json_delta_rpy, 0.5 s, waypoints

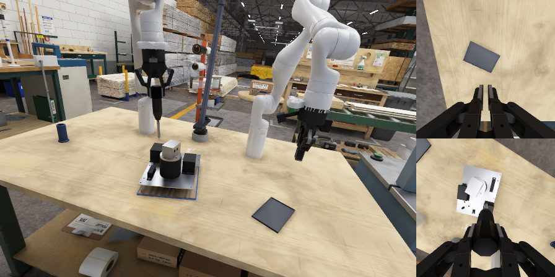R 439 -51 348, -2 8 -100, 48 -87 -8, 34. L 471 467 242, 0 -1 -100, -100 0 0, 8. Camera 1110 327 501, -89 -22 -39, -28 95 10

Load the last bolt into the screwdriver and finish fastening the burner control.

{"right": {"position": {"x": -5.1, "y": -3.9, "z": -88.7}, "rotation": {"roll": -3.8, "pitch": 0.0, "yaw": -1.1}, "grip": 0.28}, "left": {"position": {"x": -0.1, "y": 0.2, "z": -0.6}, "rotation": {"roll": 0.0, "pitch": 0.1, "yaw": 0.0}, "grip": 0.11}}
